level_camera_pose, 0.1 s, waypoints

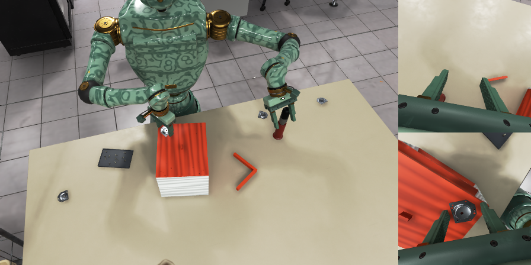R -157 1014 739, 3 100 0, -74 2 68, 60. L 314 926 704, 30 85 -43, -91 11 -40, 62. Base. Camera 1219, -1 82 58, 100 2 0
R461753435503600500426502568060 L578732426530585457409511460062 B500500500

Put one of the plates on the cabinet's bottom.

R461754435503600500426502568063 L578732426529585457409511460062
